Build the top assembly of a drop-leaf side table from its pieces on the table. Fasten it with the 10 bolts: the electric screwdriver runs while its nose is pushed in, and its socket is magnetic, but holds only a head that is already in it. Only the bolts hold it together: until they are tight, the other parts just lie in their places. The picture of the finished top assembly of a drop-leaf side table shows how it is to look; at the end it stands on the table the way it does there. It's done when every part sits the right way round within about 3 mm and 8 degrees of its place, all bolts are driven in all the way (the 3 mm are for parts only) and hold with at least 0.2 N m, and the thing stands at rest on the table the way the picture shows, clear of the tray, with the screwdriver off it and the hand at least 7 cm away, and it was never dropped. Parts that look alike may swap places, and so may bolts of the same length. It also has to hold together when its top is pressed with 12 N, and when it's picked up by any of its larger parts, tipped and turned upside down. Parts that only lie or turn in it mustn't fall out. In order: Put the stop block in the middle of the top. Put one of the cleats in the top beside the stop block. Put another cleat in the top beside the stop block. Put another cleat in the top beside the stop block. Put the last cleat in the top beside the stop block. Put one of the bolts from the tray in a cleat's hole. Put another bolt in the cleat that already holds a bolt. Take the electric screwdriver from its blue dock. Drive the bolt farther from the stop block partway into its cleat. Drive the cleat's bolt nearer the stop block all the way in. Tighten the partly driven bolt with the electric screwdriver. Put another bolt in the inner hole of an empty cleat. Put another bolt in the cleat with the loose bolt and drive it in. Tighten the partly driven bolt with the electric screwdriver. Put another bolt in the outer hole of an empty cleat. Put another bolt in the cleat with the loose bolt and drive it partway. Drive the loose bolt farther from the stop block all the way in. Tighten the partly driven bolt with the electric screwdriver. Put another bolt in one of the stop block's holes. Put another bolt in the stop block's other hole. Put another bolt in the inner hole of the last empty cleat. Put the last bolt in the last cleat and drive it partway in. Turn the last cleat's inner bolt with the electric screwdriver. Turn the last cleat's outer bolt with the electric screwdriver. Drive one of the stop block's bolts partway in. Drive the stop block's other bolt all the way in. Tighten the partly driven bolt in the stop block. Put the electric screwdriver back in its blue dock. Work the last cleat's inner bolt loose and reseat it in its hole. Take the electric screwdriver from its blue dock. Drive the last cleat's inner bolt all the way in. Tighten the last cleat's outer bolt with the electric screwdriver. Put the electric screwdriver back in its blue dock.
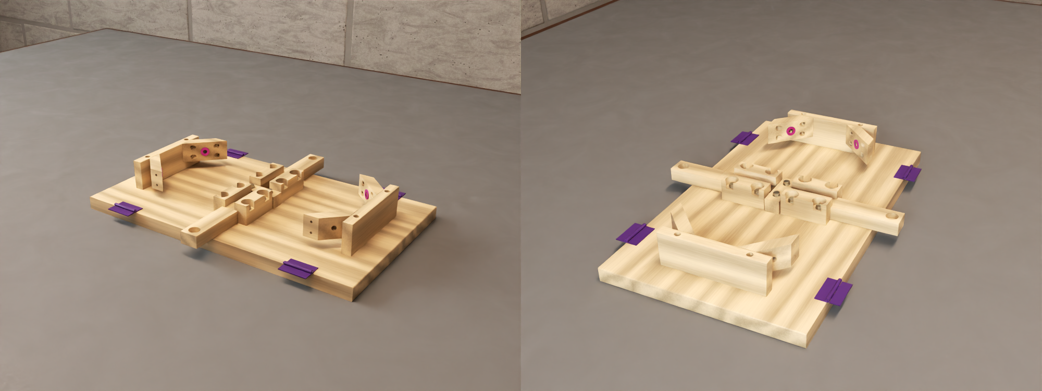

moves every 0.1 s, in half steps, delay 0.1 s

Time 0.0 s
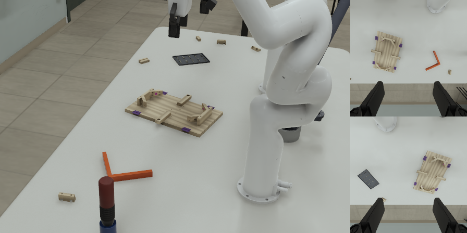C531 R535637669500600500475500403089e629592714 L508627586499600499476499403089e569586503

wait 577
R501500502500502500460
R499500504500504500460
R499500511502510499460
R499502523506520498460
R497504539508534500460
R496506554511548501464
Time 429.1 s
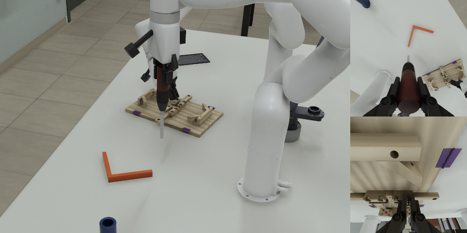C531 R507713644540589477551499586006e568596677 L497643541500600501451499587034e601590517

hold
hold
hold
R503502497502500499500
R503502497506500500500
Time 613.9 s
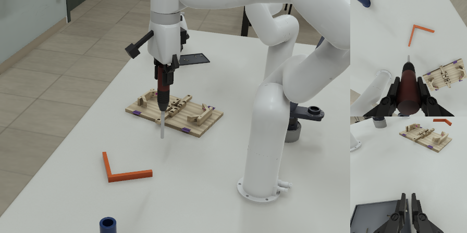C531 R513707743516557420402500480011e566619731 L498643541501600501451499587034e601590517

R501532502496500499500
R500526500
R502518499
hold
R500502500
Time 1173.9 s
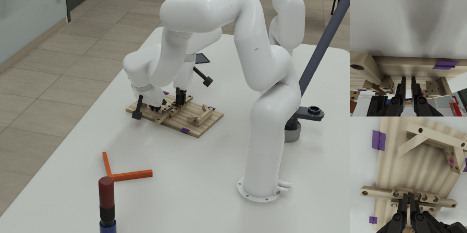C531 R514711633494600493468492406000e588587677 L491716629524583550412497547011e536596550

hold
hold
R497498499500500500500 L500500500500500500500
hold
R497498499
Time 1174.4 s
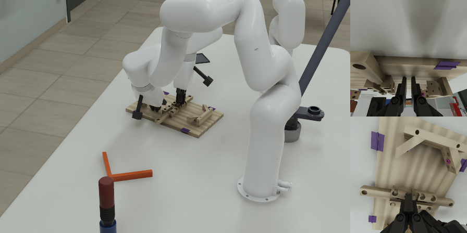C531 R513710632494600493468492406000e589586677 L491716629524583550412498547011e536596550

hold
hold
hold
hold
hold
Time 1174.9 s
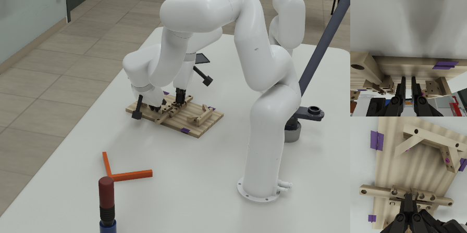C531 R514710632495600493468492406000e588586677 L491716629524583550412497547011e536596550

hold
hold
hold
hold
hold
hold
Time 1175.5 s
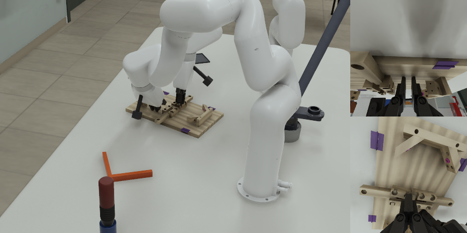C531 R514710632495600493468492406000e588586677 L491716629524583550412497547011e536596550

hold
hold
hold
hold
hold
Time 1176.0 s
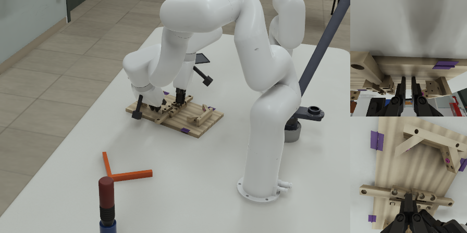C531 R514710632495600493468492406000e588586677 L491716629524583550412497547011e536596550

hold
hold
hold
hold
hold
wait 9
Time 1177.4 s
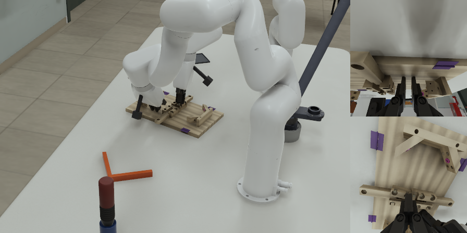C531 R514710632495600493468492406000e588586677 L491716629524583550412497547011e536596550

hold
hold
hold
hold
hold
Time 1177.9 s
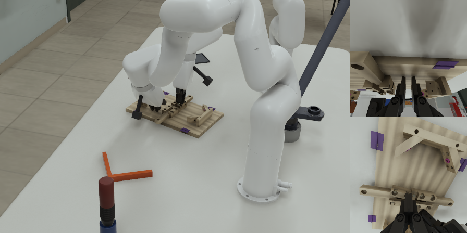C531 R514710632495600493468492406000e588586677 L491716629524583550412497547011e536596550

hold
hold
R500500500500500500514
R501500502502500499511
R499498503503500497500
